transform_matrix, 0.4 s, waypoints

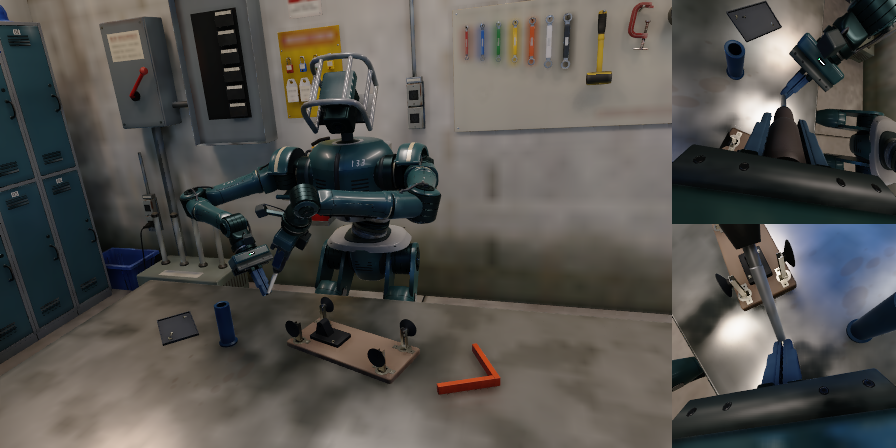R 444 -126 89, 30 53 -80, 87 -49 0, 1. L 492 -35 214, -27 -53 -80, -96 7 27, 35. Base. Camera 1493 541 677, -87 -36 -32, -35 93 -10
right matrix: 0.391 0.871 0.296 0.444 0.693 -0.491 0.529 -0.126 0.606 -0.002 -0.796 0.089; gripper: 0.001
left matrix: 0.092 -0.959 -0.267 0.492 -0.843 0.068 -0.534 -0.035 0.531 0.274 -0.802 0.214; gripper: 0.035
base: 0.000 0.000 0.000

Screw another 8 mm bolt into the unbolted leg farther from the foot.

right matrix: 0.392 0.871 0.296 0.444 0.692 -0.491 0.529 -0.126 0.606 -0.003 -0.795 0.088; gripper: 0.000
left matrix: -0.022 -0.963 -0.268 0.492 -0.828 0.168 -0.535 -0.035 0.560 0.210 -0.801 0.214; gripper: 0.000
base: 0.000 0.001 0.000
